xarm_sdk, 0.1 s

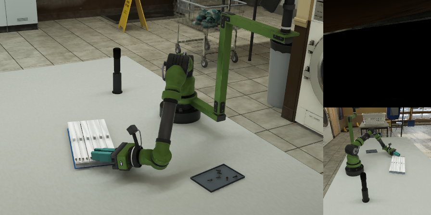R 461 225 806, 65 -74 -15, 75 66 0, 12. Camera 950 1445 1538, -47 -79 -40, -87 50 3
arm.set_servo_cartesian([461.3, 225.2, 806.4, -178.7, 81.7, 132.5])
arm.set_gripper_position(109)

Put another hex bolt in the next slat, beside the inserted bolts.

arm.set_servo_cartesian([459.2, 227.1, 808.4, -178.7, 81.6, 132.5])
